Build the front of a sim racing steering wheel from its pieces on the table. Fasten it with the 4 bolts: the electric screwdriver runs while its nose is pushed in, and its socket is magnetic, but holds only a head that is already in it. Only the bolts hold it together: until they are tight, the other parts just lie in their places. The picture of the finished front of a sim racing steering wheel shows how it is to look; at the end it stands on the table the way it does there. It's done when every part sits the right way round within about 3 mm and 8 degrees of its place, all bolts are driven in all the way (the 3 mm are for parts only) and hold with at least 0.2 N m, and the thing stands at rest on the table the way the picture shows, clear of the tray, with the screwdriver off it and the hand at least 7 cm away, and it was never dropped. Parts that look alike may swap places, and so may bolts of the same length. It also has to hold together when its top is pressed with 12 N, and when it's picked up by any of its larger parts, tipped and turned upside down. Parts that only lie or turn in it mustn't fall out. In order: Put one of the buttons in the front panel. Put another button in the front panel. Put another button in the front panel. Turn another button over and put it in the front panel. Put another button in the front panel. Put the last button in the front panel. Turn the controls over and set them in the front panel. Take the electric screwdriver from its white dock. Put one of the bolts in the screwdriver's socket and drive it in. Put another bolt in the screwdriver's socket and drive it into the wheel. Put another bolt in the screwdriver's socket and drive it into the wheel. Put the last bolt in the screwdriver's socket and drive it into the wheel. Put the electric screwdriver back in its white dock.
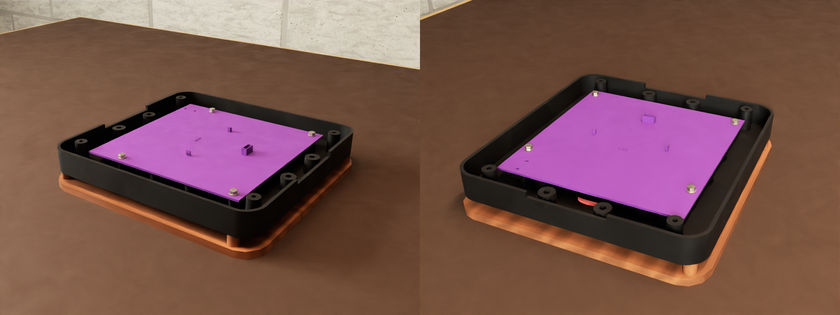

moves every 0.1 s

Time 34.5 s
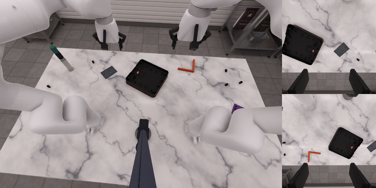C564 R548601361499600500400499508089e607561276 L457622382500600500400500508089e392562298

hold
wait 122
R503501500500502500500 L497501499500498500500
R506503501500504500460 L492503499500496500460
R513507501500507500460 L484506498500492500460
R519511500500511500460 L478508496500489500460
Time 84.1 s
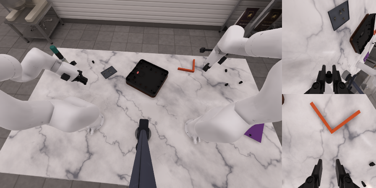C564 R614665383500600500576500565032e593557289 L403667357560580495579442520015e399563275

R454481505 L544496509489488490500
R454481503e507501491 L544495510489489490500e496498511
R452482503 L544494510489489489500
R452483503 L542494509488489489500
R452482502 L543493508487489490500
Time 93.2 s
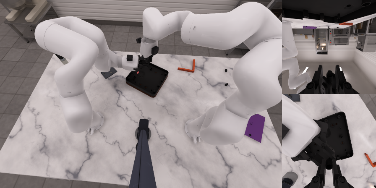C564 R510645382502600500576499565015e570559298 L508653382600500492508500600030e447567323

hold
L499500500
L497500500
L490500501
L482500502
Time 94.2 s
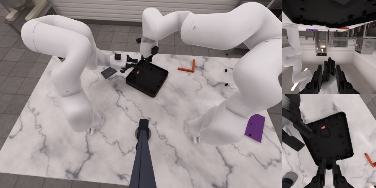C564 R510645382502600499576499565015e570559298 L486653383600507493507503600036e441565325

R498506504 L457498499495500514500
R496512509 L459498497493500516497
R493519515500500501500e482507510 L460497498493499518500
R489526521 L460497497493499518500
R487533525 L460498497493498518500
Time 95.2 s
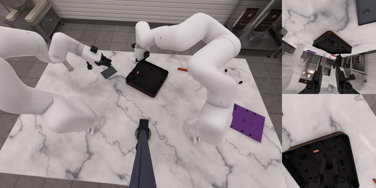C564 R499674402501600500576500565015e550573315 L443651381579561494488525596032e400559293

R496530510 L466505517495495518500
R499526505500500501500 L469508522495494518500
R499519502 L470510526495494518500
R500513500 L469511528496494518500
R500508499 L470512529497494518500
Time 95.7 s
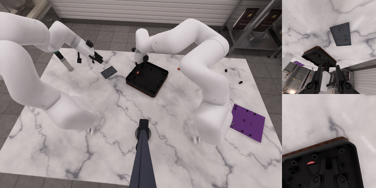C564 R499684404500600500576500565015e546579320 L426656394557582496468526591032e410557301

L472512528497493518500
R500501500 L473512527497493517500
L471511527498493517500
L470512528499492517500
L470512529499492518500e527509528
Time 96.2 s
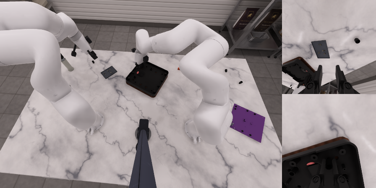C564 R499685404500600500576500565015e546579320 L410662408530595498450518584032e422559316

L470511528499492518500
L472512527500492517500
L472514524501492515500
L478520521501494513500
L484525516501496509500
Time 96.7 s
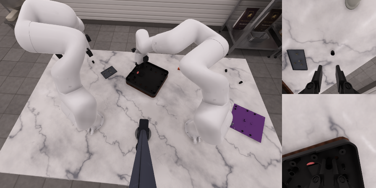C564 R500683404500600500576500565015e547577320 L398669421504600499436503577032e436565330

L490530509501497506500
L496531503
L501528500
L500523499
L500515500
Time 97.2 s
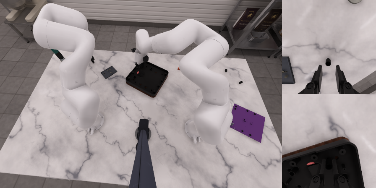C564 R499685404500600500576500565015e546579320 L395683422500600500435500576032e438573339

L500509500
L500504499
hold
L501500500
hold
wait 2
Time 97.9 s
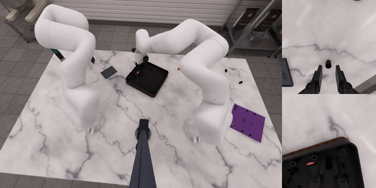C564 R499685404500600500576500565015e546579320 L395686422500600500435500576032e438574340

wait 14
R500501500
R500502500
R500504499
R500505499
R500505499
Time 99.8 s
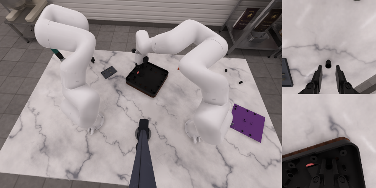C564 R499686404500600500576500565015e546579320 L395686422500600500435500576032e438574340

R500500500
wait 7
R500501500
R500502500
R500503500
hold
hold
R501503499
hold
hold
hold
hold
hold
R502503498
hold
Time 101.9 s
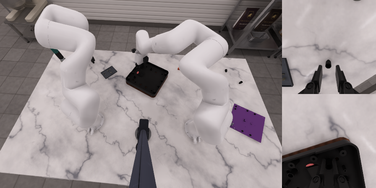C564 R499686404499600500576500565015e546579320 L395686422500600500435500576032e438574340

R500503498
hold
hold
R499504500
R499503500
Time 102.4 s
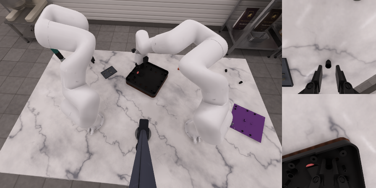C564 R498686404500600500576500565015e546579320 L395686422500600500435500576032e438574340

R501503499
R502503499
R503503498
R503503498
R504503498
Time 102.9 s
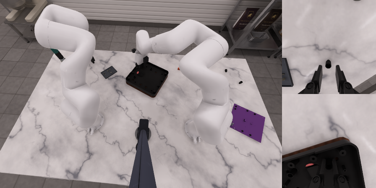C564 R499686404499600500576500565015e546579320 L395686422500600500435500576032e438574340

R502503497
hold
R501503499
hold
R501504500
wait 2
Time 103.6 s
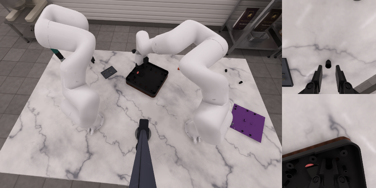C564 R499687403500600500576500565015e546579320 L395686422500600500435500576032e438574340

hold
R501501500
R500502500500500500500
R500503500
R500502500
R500503500
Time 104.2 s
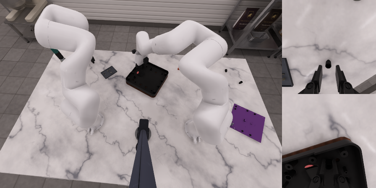C564 R499688403499600500576501565015e546579321 L395686422500600500435500576032e438574340

R500503500501500501500
R500504500
R500503500500500500500
hold
R500502499
hold
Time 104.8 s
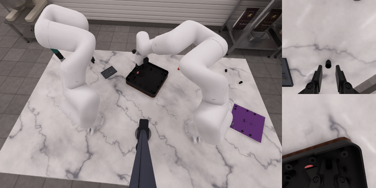C564 R499688403499600500576501565015e546579320 L395686422500600500435500576032e438574340

R500500500
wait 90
R500500500500500500514 L500502500
R500500500500500500504 L500505499
R500499500 L500509499
R500496500 L500510499
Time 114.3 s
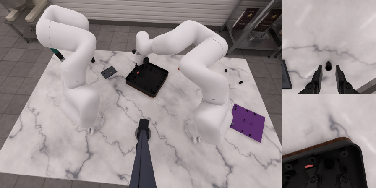C564 R499688403499600500576501565019e546579320 L395688422500600500435500576032e438574341

R500491500 L500511499
R501485501 L500510499
R505480500500500500512 L500508499
R512477498
R522479496 L499500500500500500468
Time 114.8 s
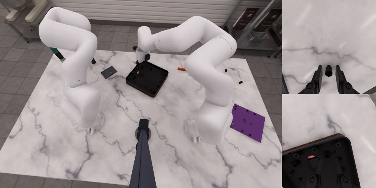C564 R502678403499600500576501565031e549575318 L395692422500600500435500576032e439576343

R534484493
R543490491
R548494489
R550496488
R552497488
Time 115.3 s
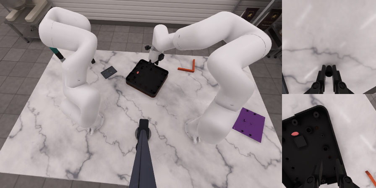C564 R526674398499600501576501565032e561566311 L395692422500600500435500576016e439576343

R551497488
R550497489
R551497489
R551497489
R550496489
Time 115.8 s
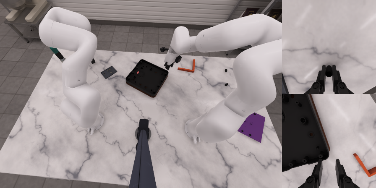C564 R552672392499600500576501565032e574560303 L395692422500600500435500576015e439576343

R551496488
R552496488
R549497489
R550497490
R549499489
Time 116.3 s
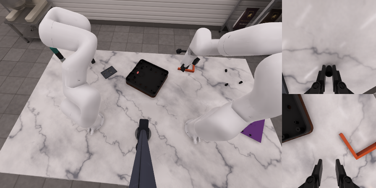C564 R579671386499600500576501565032e585557294 L395692422500600500435500576015e439576343

R550498489
R550498488
R550497489
R551497489e512500491
R550496490500500499500
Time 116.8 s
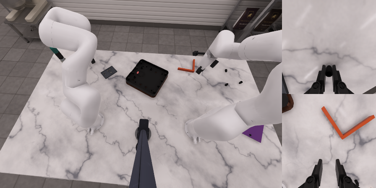C564 R605669380499600500576501565032e591557288 L395692422500600500435500576015e438576343

R551496489
R551496489
R550496490
R552498489
R550498489
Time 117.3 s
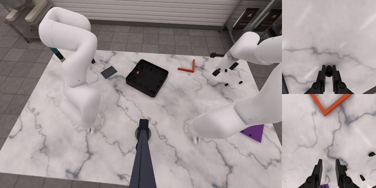C564 R633668374499600500576500565032e593557288 L395692422500600500435500576015e439576343

R552498489
R551497490
R549499490
R544503491
R536509493
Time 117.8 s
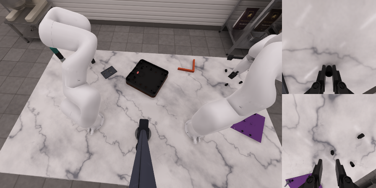C564 R658668369499600500576500565032e591559300 L395692422500600500435500576015e439576343

R526516494
R515524496
R507529498
R502527500
R501522500
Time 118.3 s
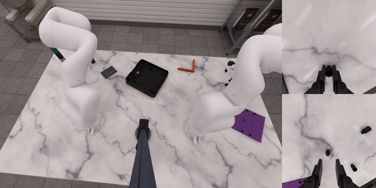C564 R665678367500600500576500565032e592562314 L396690422500600500435500576015e440574343

R501515500500500499500e498506513
R500509499
R500504500
hold
hold
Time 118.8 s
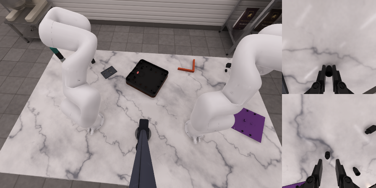C564 R664684367500600500576500565032e590566318 L395692422500600500435500576015e439576343

hold
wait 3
L500498500
L501495500
L501489500
L500482500
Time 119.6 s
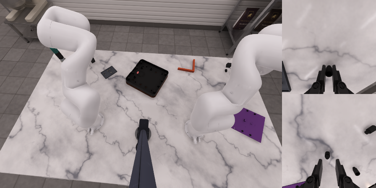C564 R664684367500600500576500565032e590565318 L395689422500600500435500576015e438575341

L499475500
L502469499
L506468498499501500500
L512473494499502500500
L521481488499503500500
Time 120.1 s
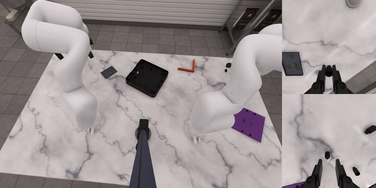C564 R665682367500600500576500565032e592564318 L400672420500600500436500577015e438566332

L531489483500504500500
L539494481500506500500
L542498478499507500500
L543500475499507500500
L543501475500506500500
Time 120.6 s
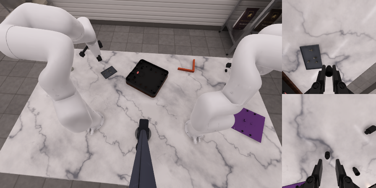C564 R664684367500600500576500565032e590565318 L419672409500600500445500584015e432561317

L545501475500506500500
L547500475500507500500
L546499475500507500500
L545500474499507500500
L545499474499507500500
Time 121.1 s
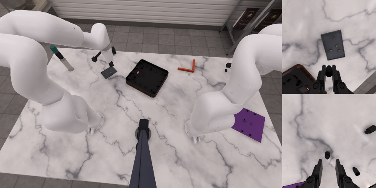C564 R664684367500600500576500565032e590565318 L444672395500600500456500590015e419557308

L545499475500507499500
L544499477500506499500
L545499476500506500500
L545500475500507500500e501500500
L544500474500507500500
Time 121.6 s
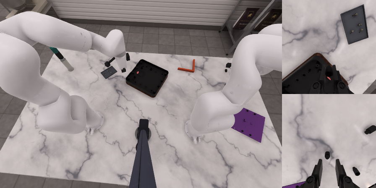C564 R664684367500600500576500565032e590565318 L467671383500600500467500594015e417557306

L543500475499506500500
L545500474499507500500
L542501477500507499500
L542502476500506499500
L535505480500505500500
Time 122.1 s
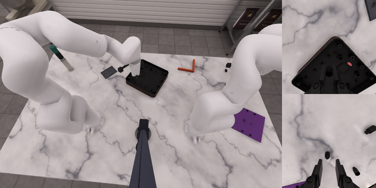C564 R664684367500600500576500565032e590565318 L490672370500600500478500598015e424557306

L528511484500504500500
L518517490500503500500
L509522495
L503522498
L500520499500500499500
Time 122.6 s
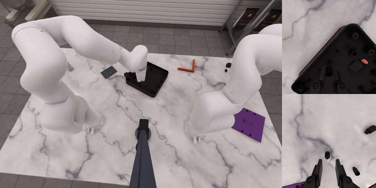C564 R664684367500600500576500565032e590565318 L497682366500600500482500598015e436559306

L500514499
L500508500
L500505501
hold
L500500500
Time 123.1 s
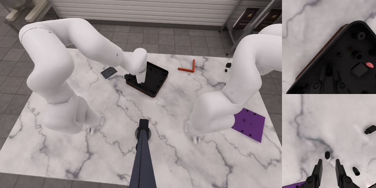C564 R664684367500600500576500565032e590565318 L497685366500600500482500598015e440560306

hold
hold
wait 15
L500502500
L499503500
L499505499
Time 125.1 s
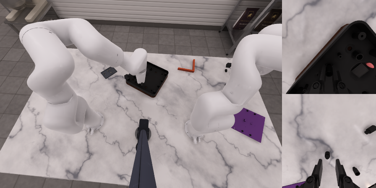C564 R664684367500600500576500565032e590565318 L497686366500600500482500598015e440560306

L500505500
L500505499
L500500500
hold
hold
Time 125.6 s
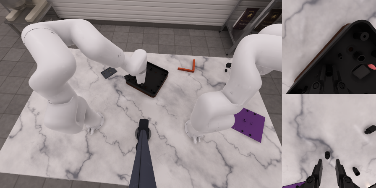C564 R664684367500600500576500565032e590565318 L497687365501600500482500598015e441560306

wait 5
L500501500
L500502500
L500502500
L500502500
L500502500
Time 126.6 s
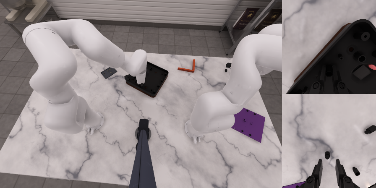C564 R664684367500600500576500565032e590565318 L497688365501600500482500598015e442561306

L500502500
L500502500
L500503500
hold
L500502500
